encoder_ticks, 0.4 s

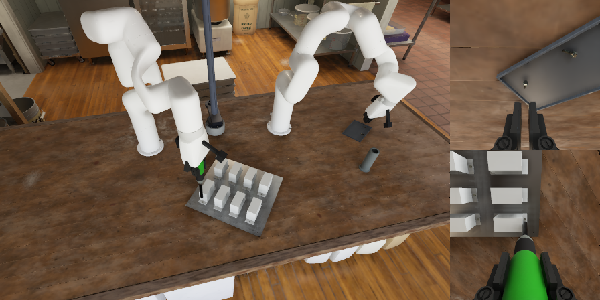R joints 15 -12 11 131 5 57 -29, 430 -136 984, 4 6 -100, 79 -61 0, 34. L joints -85 17 15 126 -30 49 -48, 157 768 822, -32 0 -95, 1 -100 0, 8. Camera 989 -172 1624, -68 16 -71, 22 98 0
2222,1906,2172,3544,2105,2697,1718,34,1080,2239,2216,3480,1709,2601,1501,8

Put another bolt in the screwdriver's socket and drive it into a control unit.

2222,1905,2172,3543,2104,2699,1718,0,1078,2240,2214,3491,1692,2581,1481,9
